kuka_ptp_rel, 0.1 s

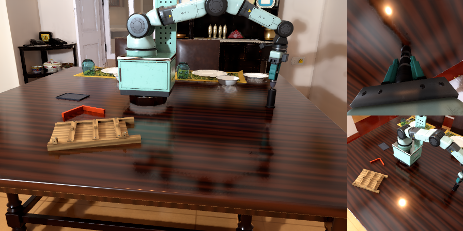R joints -86 69 10 46 -7 70 32, -2 618 155, -4 -7 -100, -87 49 0, 31. Camera 1436 313 429, -94 -12 -33, -13 99 1

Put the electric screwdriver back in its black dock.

PTP_REL {A1 0.00, A2 0.15, A3 -0.01, A4 0.02, A5 -0.01, A6 -0.18, A7 0.00}
GRIP(0.2)
